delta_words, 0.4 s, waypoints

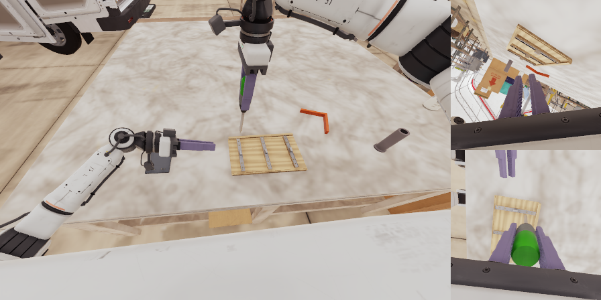R 59 299 391, -3 100 0, -9 0 100, 37. L -52 430 313, 92 36 18, -37 56 75, 14. Base. Camera 556, 0 82 57, 100 0 0

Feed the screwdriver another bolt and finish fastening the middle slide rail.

R right 55 down 28 away 18 tipaway 0 close 10 L left 30 down 25 near 22 tipnear 34 ccw 12 tipleft 12 B500500500
